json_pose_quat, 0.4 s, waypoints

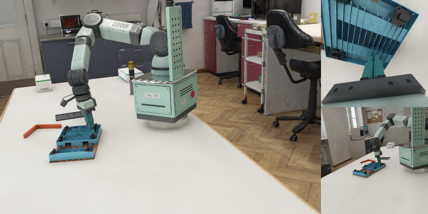R 250 261 811, -6 -12 -99, 88 -47 0, 6. Camera -783 1411 1347, 48 -83 -30, -87 -48 -6
{"arm": {"position": [0.250, 0.261, 0.811], "rotation": [0.035, 0.854, 0.516, -0.055], "gripper": 0.006}}

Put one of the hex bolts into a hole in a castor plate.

{"arm": {"position": [0.250, 0.261, 0.809], "gripper": 0.000}}
